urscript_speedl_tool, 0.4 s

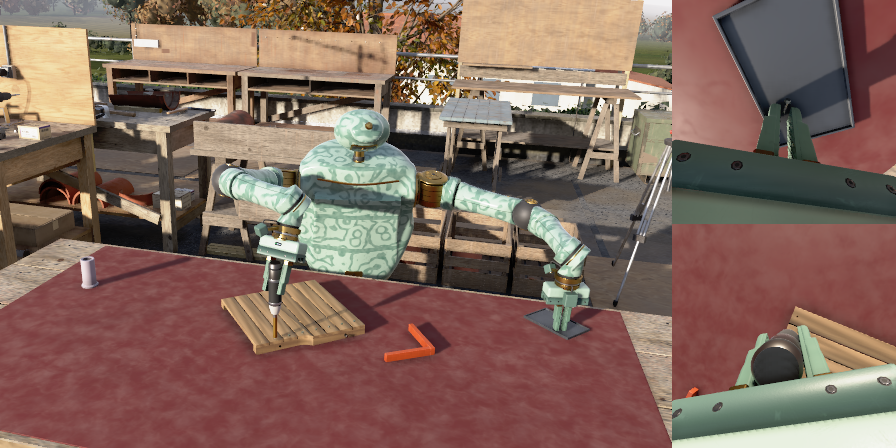R -129 658 1394, -18 92 -34, -88 0 48, 32. L 634 810 1529, 0 100 0, 100 0 2, 10. Base. Camera 826, 1 33 94, 100 -3 0

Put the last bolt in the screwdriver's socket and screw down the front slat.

speedl(in_tool([0.000, 0.000, 0.000, 0.00, 0.00, 0.00]), a=5) # right
rq_move(255) # right
speedl(in_tool([-0.001, 0.001, -0.001, 0.00, 0.00, 0.00]), a=5) # left
rq_move(239) # left
set_base([0.000, 0.000, 0.000])
